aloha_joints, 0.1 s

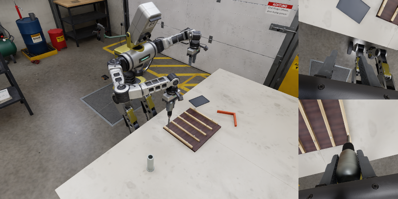R joints 91 37 -85 100 -88 95 70, 448 -137 218, 0 0 -100, -11 -99 0, 36. L joints 110 72 -84 123 -71 107 54, 331 290 319, 0 0 -100, 0 -100 0, 44. Torso joints 401. Base. Camera 929 -897 1011, -51 59 -63, 76 65 0
[1.927, 1.256, -1.470, 2.138, -1.232, 1.868, 0.941, 0.40, 1.590, 0.638, -1.487, 1.742, -1.541, 1.662, 1.214, 0.32, 0.401, 0.000, 0.000, 0.000]

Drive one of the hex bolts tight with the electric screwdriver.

[1.927, 1.256, -1.470, 2.139, -1.232, 1.868, 0.940, 0.40, 1.592, 0.636, -1.486, 1.735, -1.538, 1.665, 1.209, 0.23, 0.401, 0.000, 0.000, 0.000]
